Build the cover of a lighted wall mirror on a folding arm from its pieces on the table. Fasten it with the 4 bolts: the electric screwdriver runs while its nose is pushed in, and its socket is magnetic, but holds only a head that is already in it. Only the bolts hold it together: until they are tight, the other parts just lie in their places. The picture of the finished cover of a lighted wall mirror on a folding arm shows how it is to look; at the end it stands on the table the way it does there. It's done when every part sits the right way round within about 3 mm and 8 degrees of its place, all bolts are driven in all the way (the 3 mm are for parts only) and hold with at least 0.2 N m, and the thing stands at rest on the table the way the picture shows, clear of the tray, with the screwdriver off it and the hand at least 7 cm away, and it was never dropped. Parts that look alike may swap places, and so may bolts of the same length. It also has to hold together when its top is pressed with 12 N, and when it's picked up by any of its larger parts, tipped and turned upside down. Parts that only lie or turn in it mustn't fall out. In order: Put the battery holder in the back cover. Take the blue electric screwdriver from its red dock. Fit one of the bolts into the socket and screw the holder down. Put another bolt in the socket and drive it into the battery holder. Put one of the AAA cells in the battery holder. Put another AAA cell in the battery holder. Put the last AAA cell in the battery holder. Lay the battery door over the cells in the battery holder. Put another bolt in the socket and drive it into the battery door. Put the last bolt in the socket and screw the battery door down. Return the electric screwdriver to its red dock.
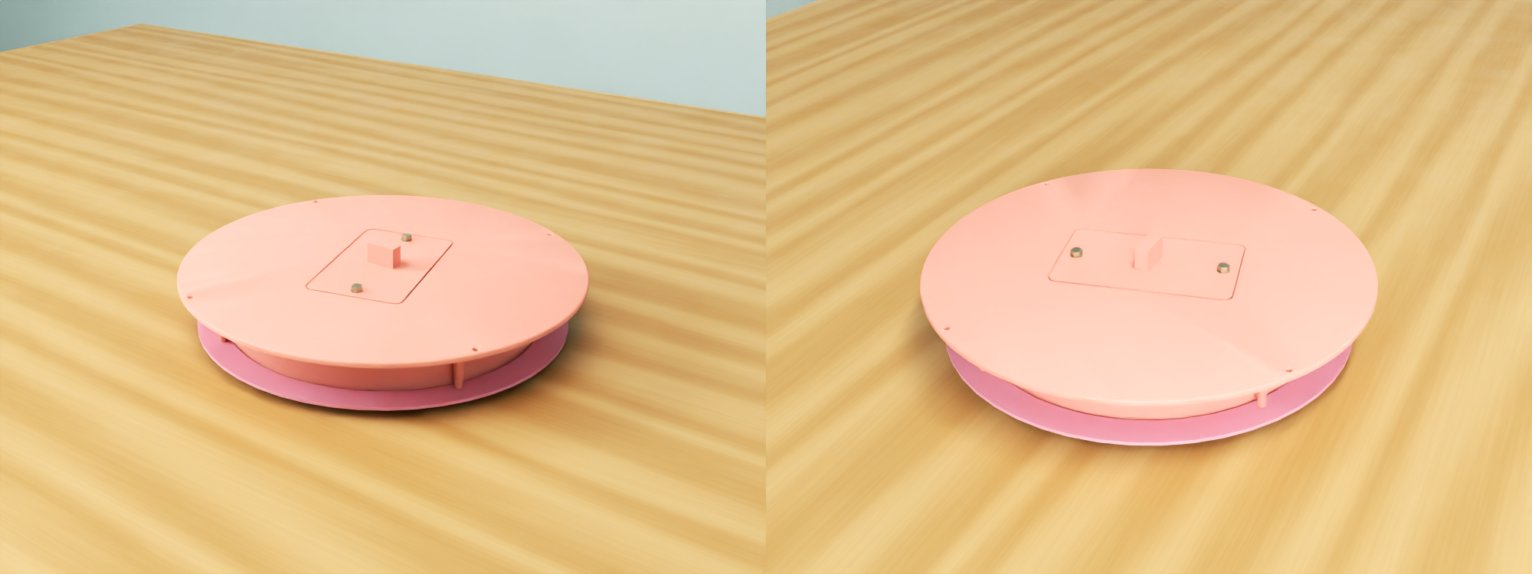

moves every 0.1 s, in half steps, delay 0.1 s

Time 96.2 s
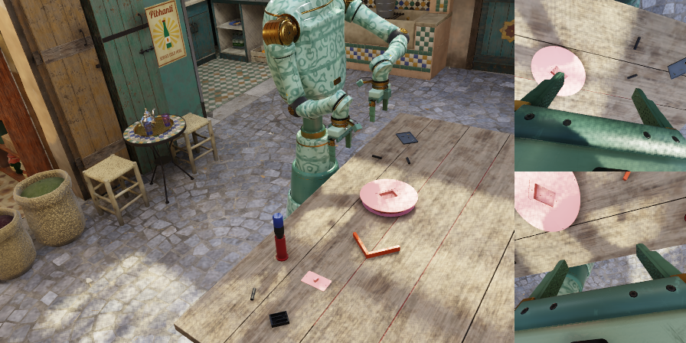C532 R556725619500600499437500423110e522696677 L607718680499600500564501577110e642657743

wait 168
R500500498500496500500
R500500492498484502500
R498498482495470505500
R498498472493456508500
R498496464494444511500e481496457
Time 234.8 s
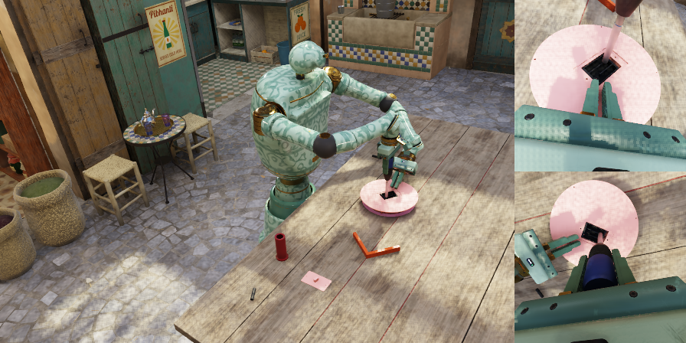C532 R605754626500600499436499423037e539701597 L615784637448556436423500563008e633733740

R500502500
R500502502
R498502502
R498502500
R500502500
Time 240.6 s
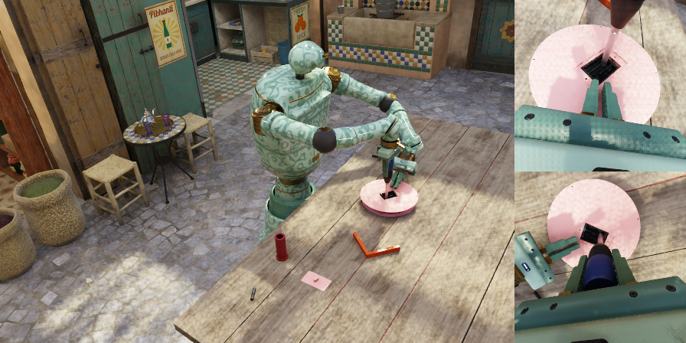C532 R605758626500600499436499423037e539696598 L615784637448556436423501563008e633733740

R500504502
R498500502
R498498502 L500502500
R498496500
R500492500
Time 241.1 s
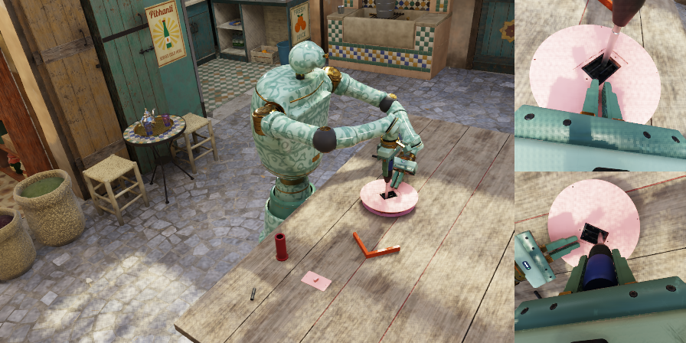C532 R605757626500600499436499423037e539695598 L615784637448556436423501563008e633733740

R500488502
R501480504
R501474504
R500474500
R498478500
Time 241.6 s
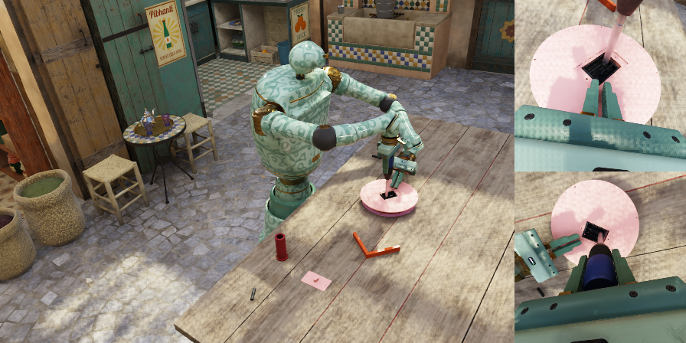C532 R605753626501600499436500423037e539693598 L615784637448556436423501563008e633733740

R498484500
hold
R500496500
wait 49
L498500500
R500490500 L498496500
R500482500 L496488503500502500500
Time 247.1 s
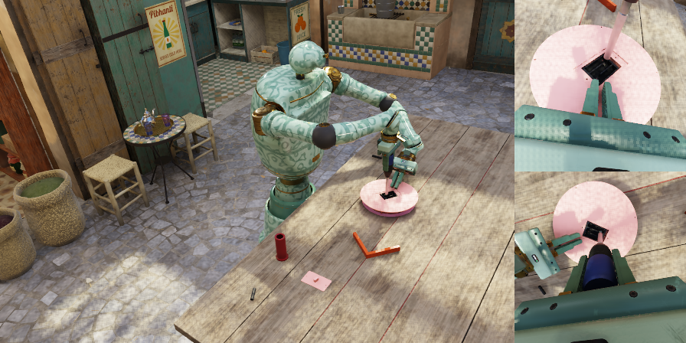C532 R605751626501600499436500423037e539691597 L615784637448556436423500563008e633733740

R500466502505500495500 L498478511502508498500
R501448504514500489500 L502470520504518497500
R500430500526500478500 L507466533503532495500
R499420496535500472500 L510470547505544493500
R498422492539500469500 L512474557506554491500
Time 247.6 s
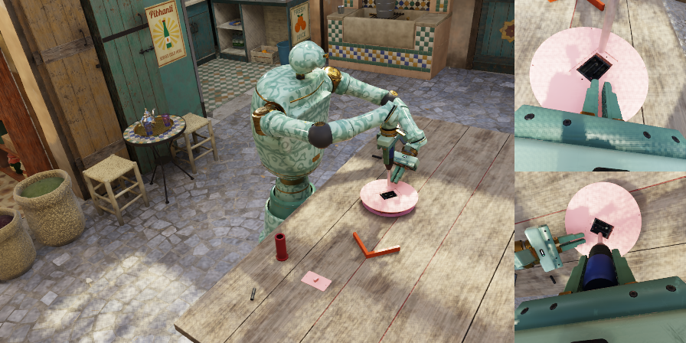C532 R605740626510599510437514424037e533688594 L616779641441559444432501573008e635729740

R500432490537500470500 L516482564506560491500
R501452487526500478500 L519490572506564489500
R500470490516500487500 L524496577505568487500
R499486494 L527498578503570487500
L527500578501570487500
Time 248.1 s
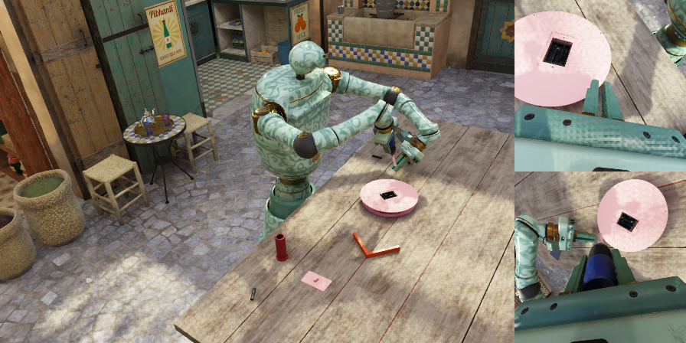C532 R606725623531588536444547432037e521692585 L621775659428568484480501598008e637722734

L527502578501570485500
L529504580499570486500
L533502579497570486500
L535500578495570487500
L535498577493570487500
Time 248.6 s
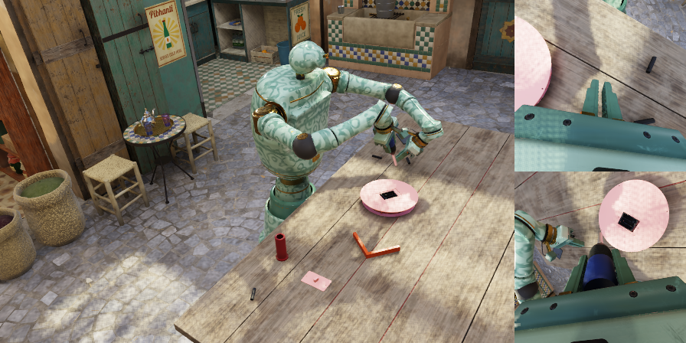C532 R605725623531588536444548432037e520693585 L629775680441576527543501590008e638717732

R498496502 L534498573492568489500
L531498571490568492500
L529500570490570492500e507490554
L531502569489570494500e505488560
L532504567489568496500
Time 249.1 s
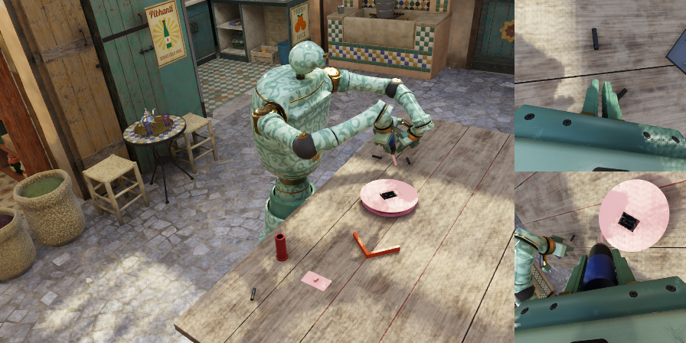C532 R606725623531588536444548432037e521693585 L638775699474584547588501547008e640715744

L530502563489564496500
L529500559487562499500
L530500557488564501500
L533502559488566502500
L533500560487566505500
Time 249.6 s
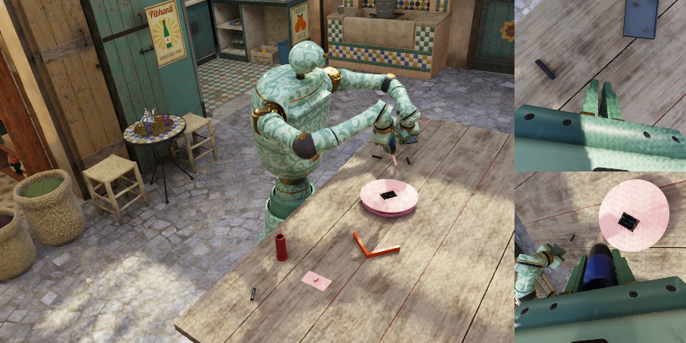C532 R606725623531588536444548432037e520692585 L647776716505590543599501487008e638717765

L530500563487568505500
L526502564489568506500
L523502563489568508500
L523502563490568510500
L525500562492568510500
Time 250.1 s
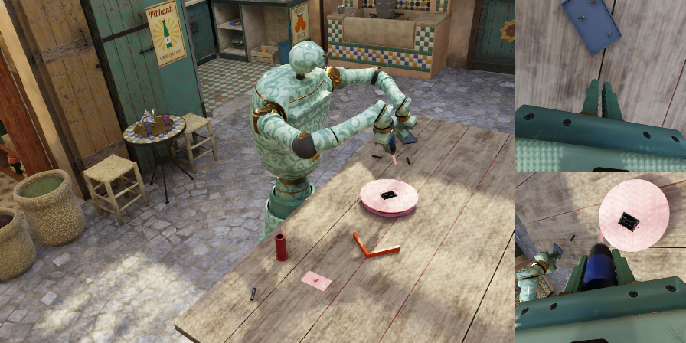C532 R605725623531588536444548432037e520692585 L655777733521595523572501431008e627714791

L527498560492568512500
L526498558493568514500
L523500559495568513500
L519504559497568513500
L516510558499568513500
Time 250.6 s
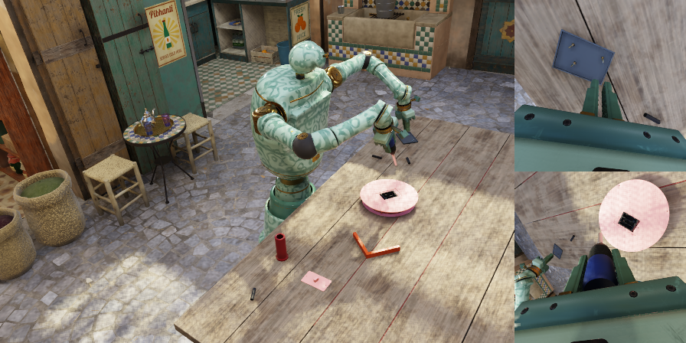C532 R605725623531588536444548432037e520692585 L661777749518598504517501401008e617697805

L515518554501568514500
L512530549505566513500
L511538541504562511500
L510540537504554509500
L509538531504544507500
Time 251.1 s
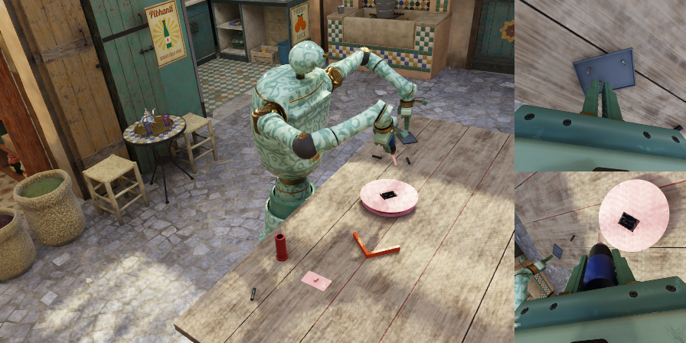C532 R605725623531588536444548432037e520692585 L665784763505600498457501410008e615695807

L505530522503530504500
L500522510502518502500
L501512504
L500506502
hold
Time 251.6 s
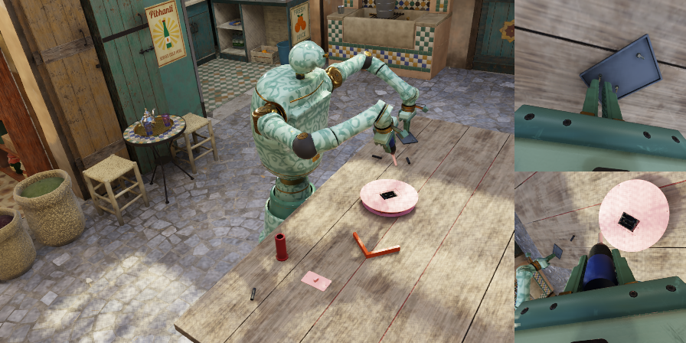C532 R605725623531588536444548432037e520692585 L667791768501600500436501423008e617699805

hold
hold
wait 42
L498500500500496500500
L498500500500488500500
L498502500500480500500
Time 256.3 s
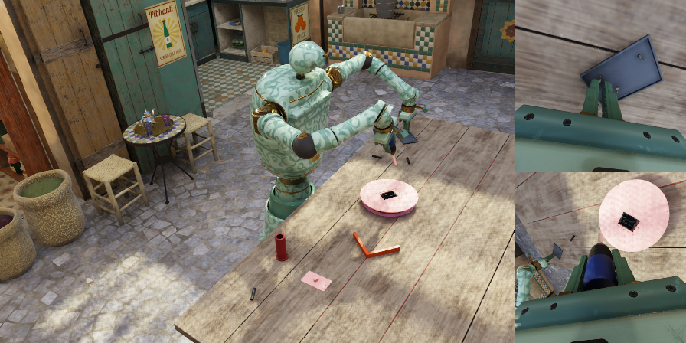C532 R605725623531588536444548432037e520692585 L667792768501600500437501422008e617699805

L498504500500474500500
L498504500500470500500
L498504500500468500500
L498506500500474500500
L498506500500482500500
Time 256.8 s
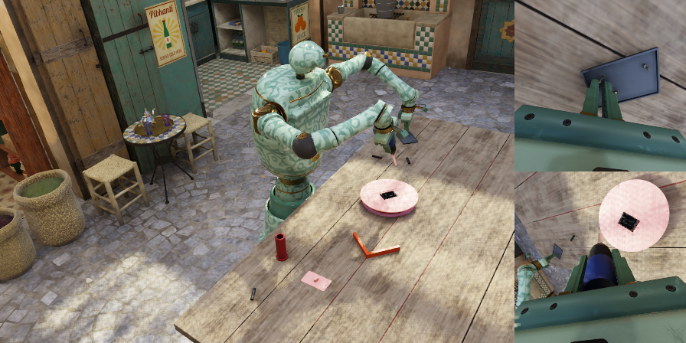C532 R605725623531588536444548432037e520692585 L667793768501600500458501409008e617700805

L498506500500490500500
L498504502
L498504502
L498506502
L498506500
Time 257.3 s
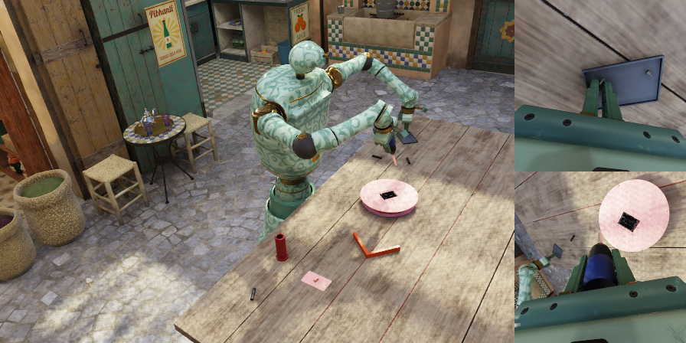C532 R605725623531588536444548432037e520692585 L667795768501600500466501406008e618701804

L500500500
hold
hold
hold
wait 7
L498500500500500500492
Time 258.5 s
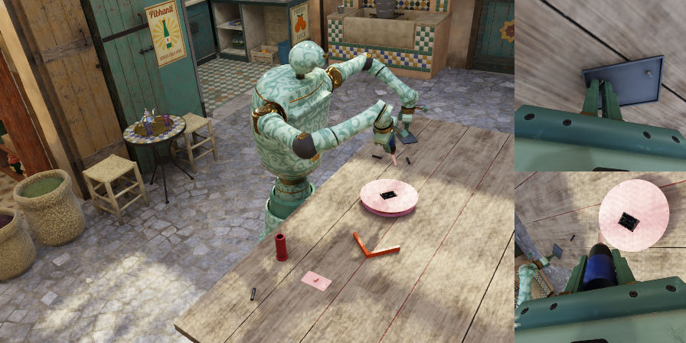C532 R605725623531588536444548432037e520692585 L667795768501600500466501406008e618701804

hold
hold
hold
hold
hold
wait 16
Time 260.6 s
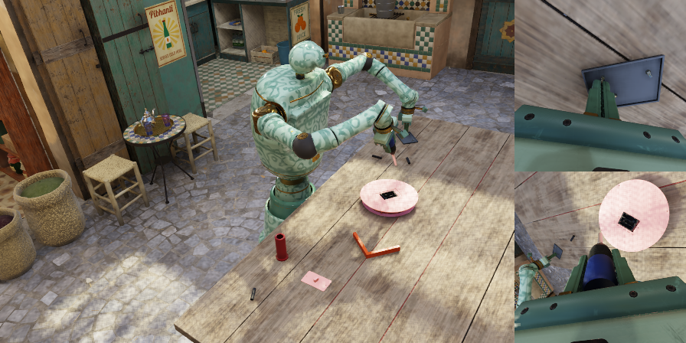C532 R605725623531588536444548432037e520692585 L666795768501600500466501406002e618701804

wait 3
L500498500
L500492500
L500484500500498498500
L499472496500492498500
L498462488499482496500
L494454479498468492500
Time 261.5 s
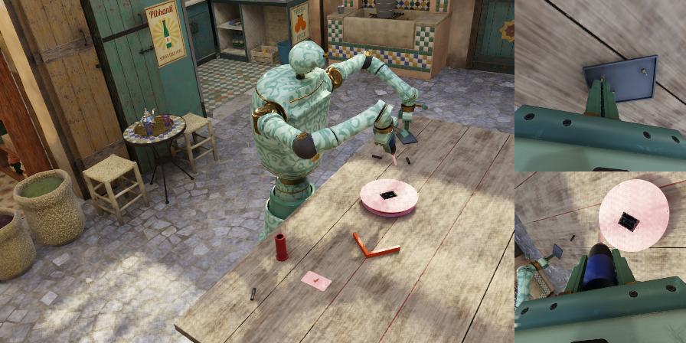C532 R605725623531588536444548432037e520692585 L667790767502600500470501405002e617699805

L490450473498454490500
L491452467498446490500
L492456463499442488500
L489464459503438487500
L487472458503436487500
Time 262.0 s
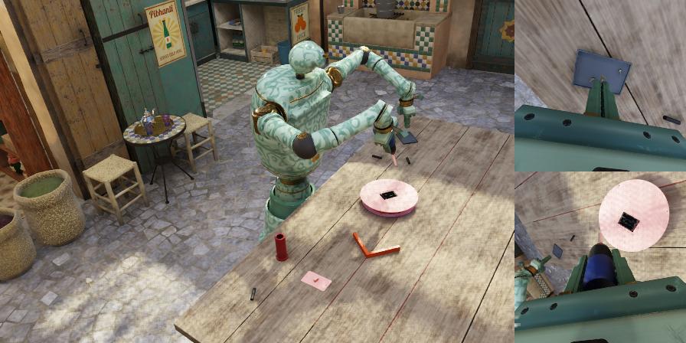C532 R606725623531588536444548432037e520692585 L665778758512599503516501401002e615693807

L484482452505434487500
L481490447507432486500
L480496445510432488500
L480498445510432490500
L478496445511430492500
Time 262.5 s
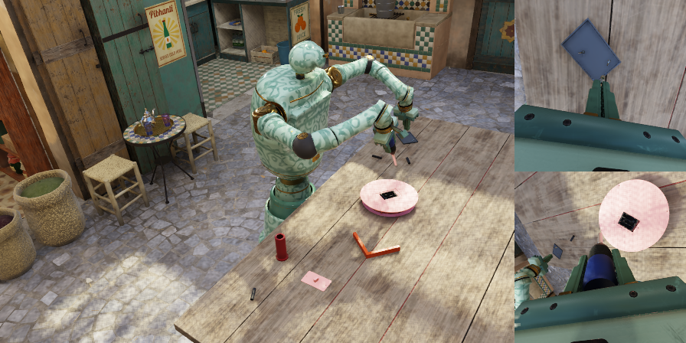C532 R605725623531588536444548432037e520692585 L660774744517597519571501430002e621704801

L474496444513430493500e541558424
L472498443515432493500
L473496440517434494500
L471498439516432497500
L470498437516432499500
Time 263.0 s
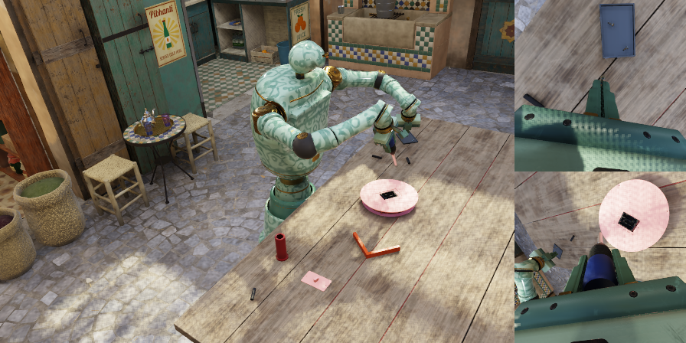C532 R605725623531588536444548432037e520692585 L653774728504592539599502486002e632718781

L471496439515432501500e535472413
L471494441513432501500
L471494441513434503500
L471496439511438506500
L470496437510436508500
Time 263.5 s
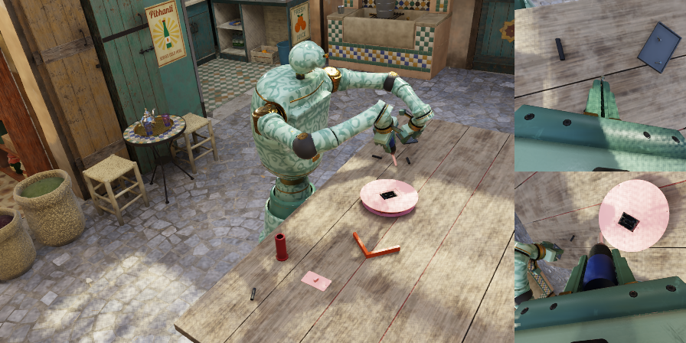C532 R606725623531588536444548432037e520692585 L646773712475585546588501547002e640713758

L468498437510434510500
L468498435508434511500
L470496433506432511500e497510468
L469494431507432513500
L471496429505432513500
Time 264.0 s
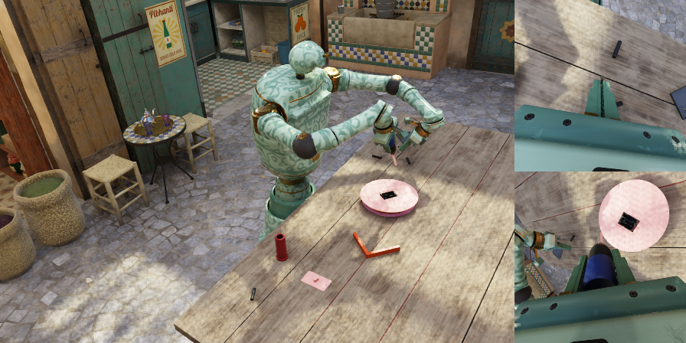C532 R605725623531588536444548432037e520692585 L638772694443578527544501590002e640712744

L474498426501432514500e495522497
L478498425499432515500
L480496426499432515500
L480496426497432513500
L478496425493432514500
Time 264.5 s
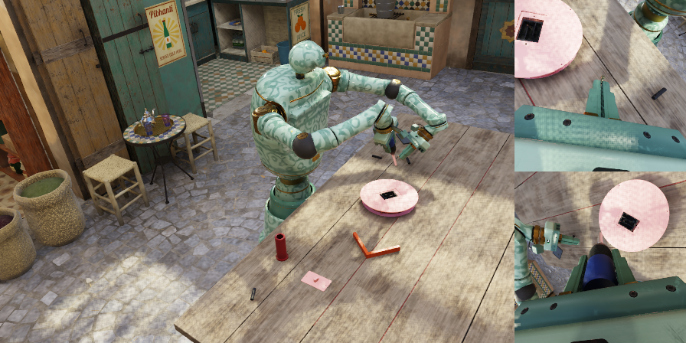C532 R606725623531588536444548432037e520692585 L632772673428568487482500598002e639716742

R498498502 L480494424490432512500
R501502504 L483494428490434512500
R501508506 L486494433490440510500
R504512507 L484494444491454506500
R506514509 L482490455493468504500
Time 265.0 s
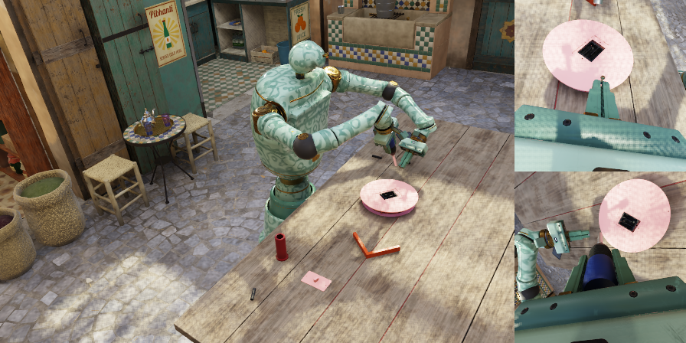C532 R606726624531588536444548432037e521693585 L627771653442558444430500572002e638722751

R506516509 L480488463496482501500
R504514509 L477490468
R502512510 L476490474498498498500
R502512508 L479490480
R501508506 L485492487
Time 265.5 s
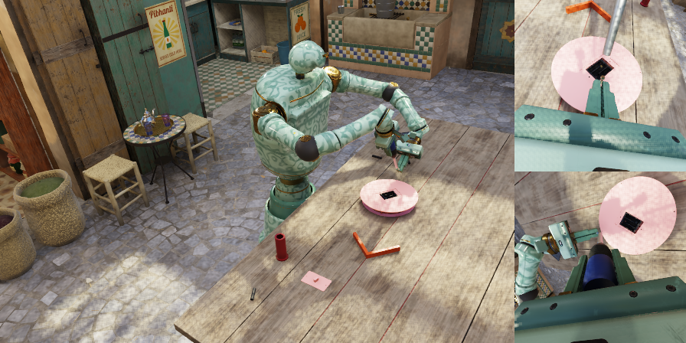C532 R608731626531588536444548432037e523695586 L622768644448556435422501563002e638723749

R501504504 L488494492
L493496497
R498496502
hold
hold
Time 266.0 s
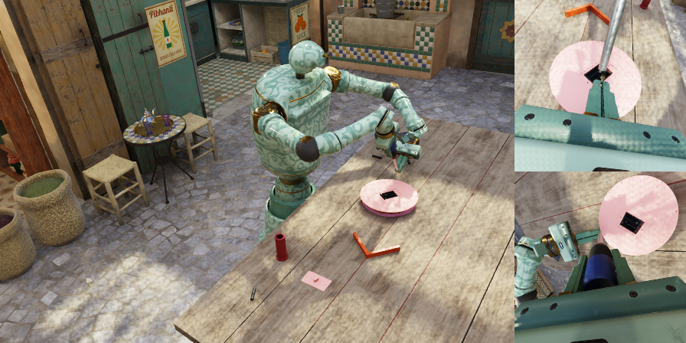C532 R608732627531588536444548432037e523696586 L620768642448556435422501563002e638722747

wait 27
R498498502
R499504506
R502508510
R502508510 L500498500
R502506508
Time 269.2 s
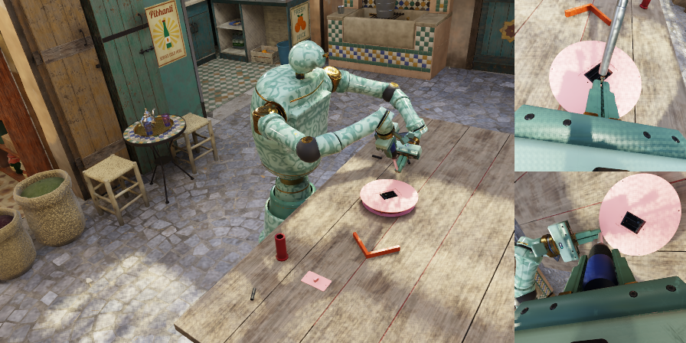C532 R608734628531588536444548432037e523697587 L620768642448556435422501563002e638722748

R501504506
R501502506
R499502504
R496504503
R496504501
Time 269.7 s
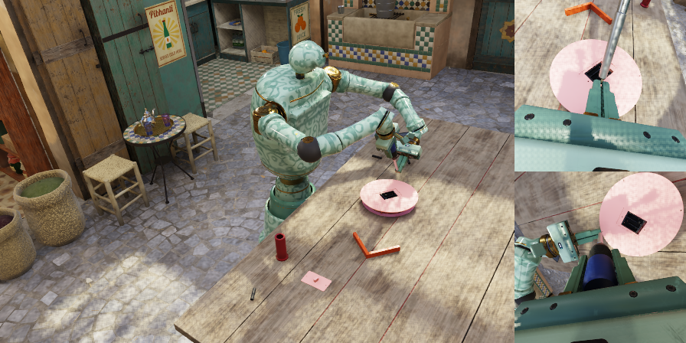C532 R609735629531588536444548432037e524697587 L620768643449557436423501563002e638722747

R496504501
R500504500
R502502502
R503502505
R502504508
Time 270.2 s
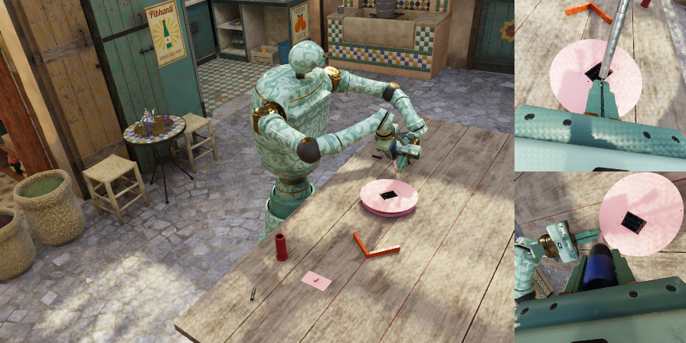C532 R609735629531588536444548432037e524698587 L620768643449557436422501563002e638722747

R501506506
R501508504
R501510504
R501510506
R500508502
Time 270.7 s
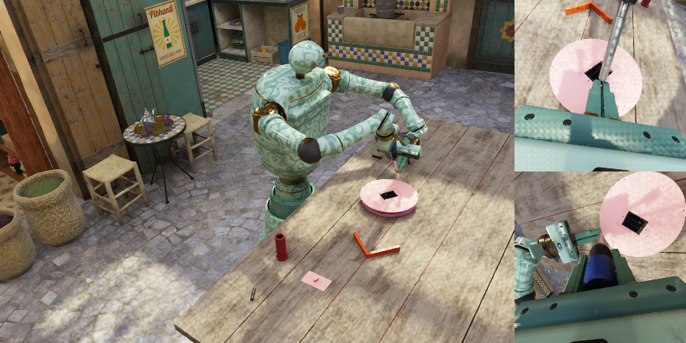C532 R609736629531588537444548432037e524699587 L620768643449557436422501563002e638722747

R500506502
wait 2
R498502500
R498498500
R498496498
R498494498
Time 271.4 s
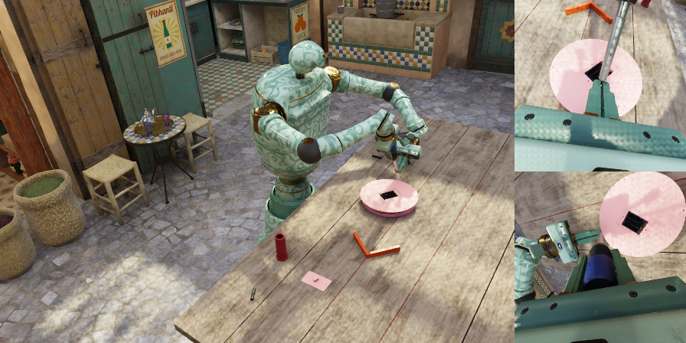C532 R609736629531588537444548432037e524699587 L620768643449557436422501563002e638722747

hold
hold
R500500500
hold
hold
L498496500500500500509
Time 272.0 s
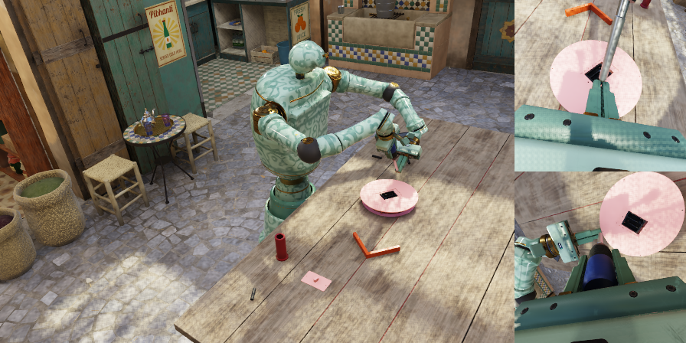C532 R609735629531588537444548432037e524698587 L620768642449557436422501563002e638722747

hold
L498496502500500500509
hold
L498496502
L496494501
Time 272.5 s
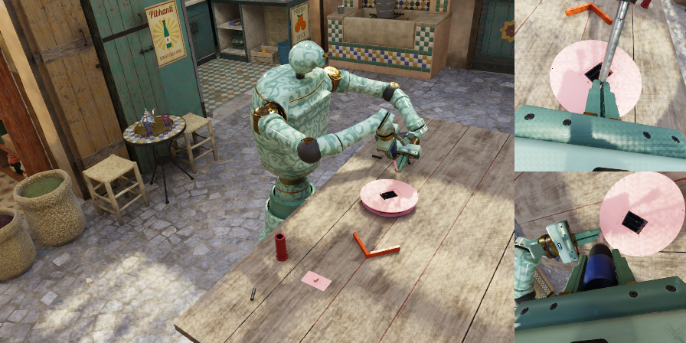C532 R609735629531588537444548432037e524698587 L620768642449557436422501563003e638722747

L496492499
L495490497
L495488497
L495488497
L493490497
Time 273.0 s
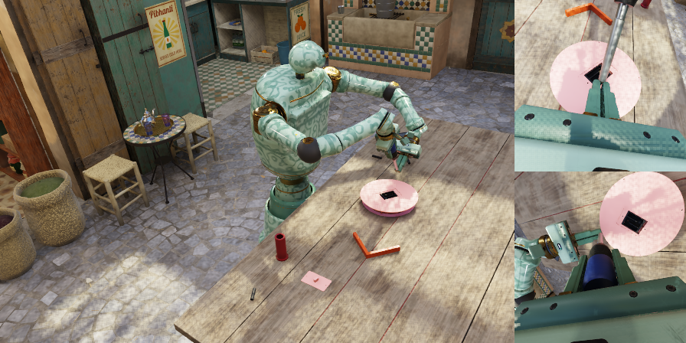C532 R609735629531588537444548432037e524698587 L620767642449557436422501563003e638721747

hold
hold
L496494501
L498498502
L499500504
L499500504
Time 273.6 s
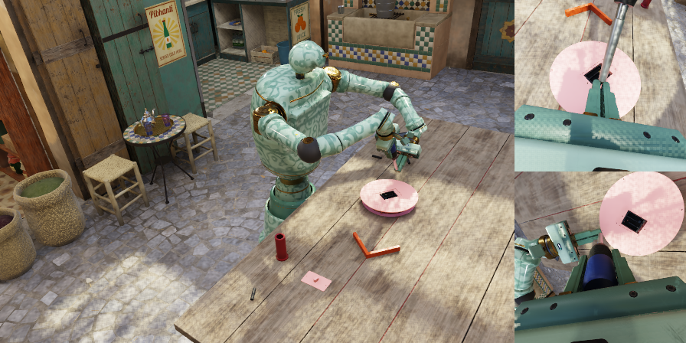C532 R609735629531588537444548432037e524698587 L619767642449557436422501563003e638721747

L498500502
hold
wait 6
L498498502
L500500502
hold
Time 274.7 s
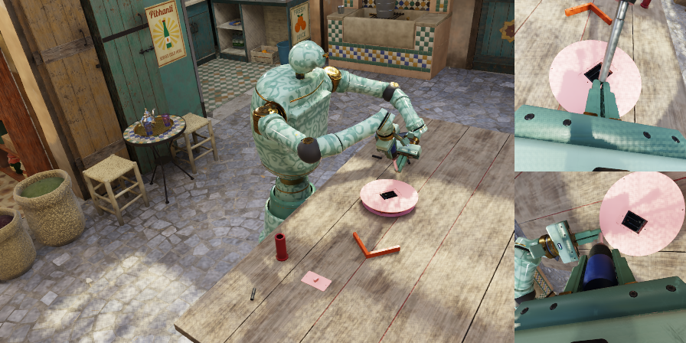C532 R609735629531588537444548432037e524698587 L620768643449557436422501563003e638722748

L499500504
L499500504
hold
hold
hold
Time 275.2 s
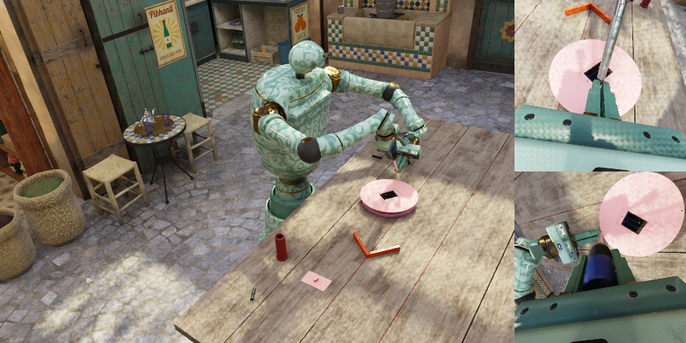C532 R609736629531588536444548432037e524698587 L620768643449557436422501563003e638722748

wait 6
L500500502
L500502502
hold
L498502502
hold
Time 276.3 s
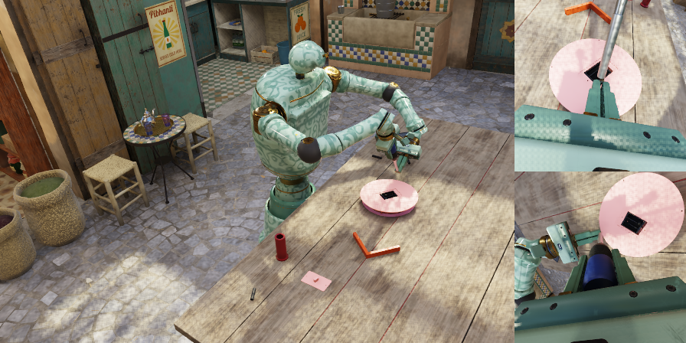C532 R609736629531588536444548432037e524698587 L620768643449557436422501563003e638723748

hold
L500498500
hold
L498498500500500500490
R498496498 L498500500
R495494497 L498498500
R495490497 L498498500
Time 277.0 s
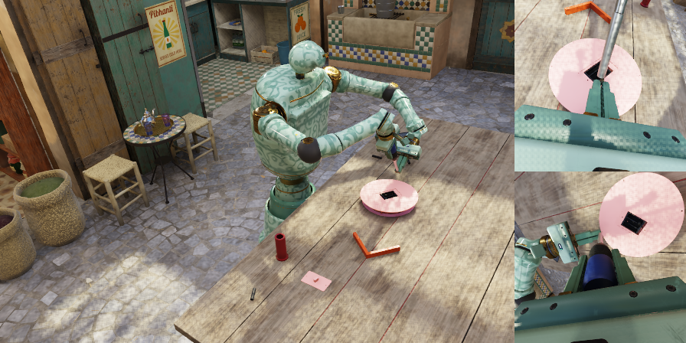C532 R609736629531588536444548432037e524698587 L620769643449557436422501563002e638723748

R495486495
R495486495
R497486495
R497488495 L498496500
hold
